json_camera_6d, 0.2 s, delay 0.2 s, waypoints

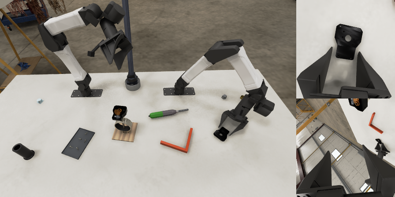R -139 -141 635, 42 88 -20, 26 10 96, 75. L 392 159 777, -35 82 45, -66 -56 51, 59. Camera 717, -3 -66 -75
{"right": {"position": [-0.139, -0.141, 0.635], "rotation": [-0.869, 0.458, 0.186, 0.256, 0.095, 0.962], "gripper": 0.075}, "left": {"position": [0.392, 0.159, 0.777], "rotation": [-0.668, 0.122, -0.734, -0.659, -0.555, 0.508], "gripper": 0.059}}

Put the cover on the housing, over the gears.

{"right": {"position": [-0.138, -0.141, 0.635], "rotation": [-0.868, 0.459, 0.186, 0.254, 0.090, 0.963], "gripper": 0.075}, "left": {"position": [0.392, 0.159, 0.777], "rotation": [-0.669, 0.120, -0.734, -0.657, -0.559, 0.507], "gripper": 0.052}}
